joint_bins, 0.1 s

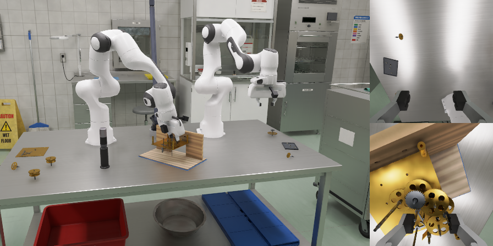R joints 14 18 25 132 15 26 -84, 474 4 139, -5 26 -96, 94 33 4, 46. L joints -7 -13 -10 137 -3 55 -20, 500 501 300, 0 0 -100, -7 -100 0, 60. Camera 2079 -364 663, -93 25 -26, 25 97 2

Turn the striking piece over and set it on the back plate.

128 130 128 127 127 127 128 115 128 128 128 128 128 128 128 191
